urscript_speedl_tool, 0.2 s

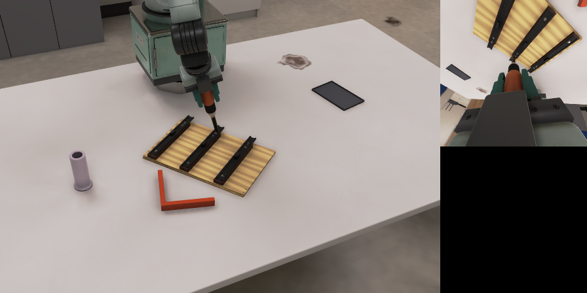R -16 701 1073, 18 93 32, -94 26 -22, 35. Camera 884, 1 63 78, 100 -2 0

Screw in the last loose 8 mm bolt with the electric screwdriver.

speedl(in_tool([0.000, -0.118, -0.032, -0.26, 0.33, 0.00]), a=5)
rq_move(255)
